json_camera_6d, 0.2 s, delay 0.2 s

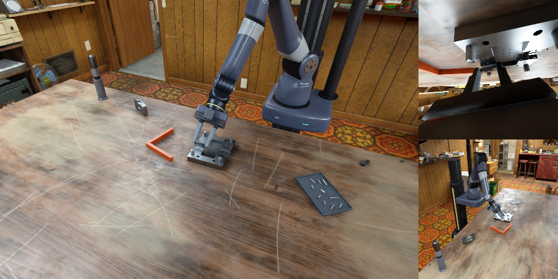R -28 8 853, -37 93 -8, 92 35 -20, 38. Base. Camera 1318, 2 -80 -60
{"arm": {"position": [-0.028, 0.008, 0.853], "rotation": [0.159, 0.149, 0.976, 0.916, 0.345, -0.202], "gripper": 0.038}, "base": [0.000, 0.000, 0.000]}

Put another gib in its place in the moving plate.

{"arm": {"position": [-0.029, 0.012, 0.856], "rotation": [0.154, 0.148, 0.977, 0.920, 0.340, -0.196], "gripper": 0.000}, "base": [0.000, 0.000, 0.000]}
